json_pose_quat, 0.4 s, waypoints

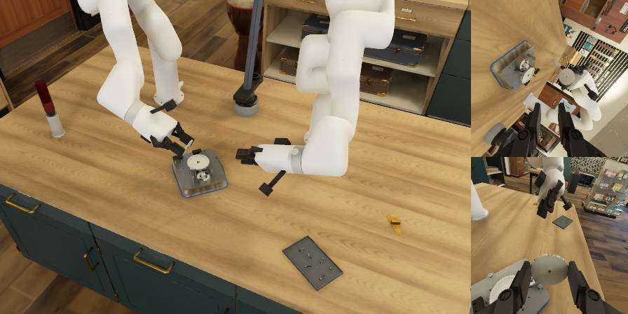R 482 3 955, -1 91 -41, 98 10 19, 54. L 451 200 955, 0 -95 -31, 47 -27 84, 26. Camera 1240 533 1739, -67 -31 -68, -43 90 0
{"right": {"position": [0.482, 0.003, 0.955], "rotation": [0.344, -0.524, -0.656, -0.420], "gripper": 0.054}, "left": {"position": [0.451, 0.200, 0.955], "rotation": [0.571, 0.784, 0.197, -0.142], "gripper": 0.026}}

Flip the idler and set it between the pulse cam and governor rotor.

{"right": {"position": [0.493, 0.022, 0.941], "rotation": [0.186, -0.387, -0.817, -0.385], "gripper": 0.045}, "left": {"position": [0.441, 0.292, 0.937], "rotation": [0.484, 0.870, 0.078, -0.044], "gripper": 0.021}}
